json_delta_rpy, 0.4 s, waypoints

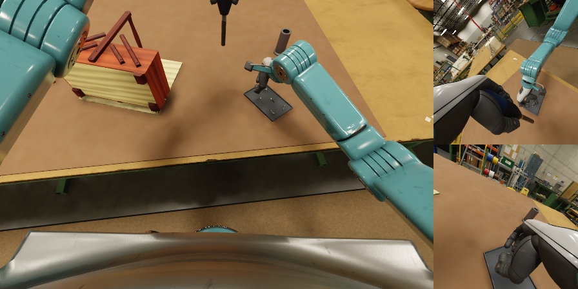R 622 -122 810, 6 24 -97, 97 -24 0, 5, tips 18 32 107, 18 61 108, 7 43 74. L 603 -13 1078, 2 -2 -100, -17 98 -2, 26, tips 15 -18 124, 23 -59 125, 7 -58 126. Base. Camera 159 1 1276, 46 1 -89, 2 -100 0

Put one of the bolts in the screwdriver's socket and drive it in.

{"right": {"position": {"x": 23.3, "y": -31.0, "z": -15.6}, "rotation": {"roll": 0.2, "pitch": -0.2, "yaw": -12.0}, "thumb": {"thumb_x": -0.4, "thumb_y": -0.2, "thumb_z": -0.4}, "index": {"index_x": -0.1, "index_y": 0.1, "index_z": 0.1}, "middle": {"middle_x": 0.0, "middle_y": 0.0, "middle_z": 0.1}}, "left": {"position": {"x": -9.5, "y": -5.7, "z": -21.5}, "rotation": {"roll": 0.1, "pitch": 0.0, "yaw": -6.6}, "grip": 0.12, "thumb": {"thumb_x": 0.2, "thumb_y": -14.1, "thumb_z": -2.1}, "index": {"index_x": -1.0, "index_y": 9.0, "index_z": -3.0}, "middle": {"middle_x": -2.0, "middle_y": 11.8, "middle_z": -6.7}}, "base": {"forward": 0.1, "left": -0.1, "turn_left": 0.0}}
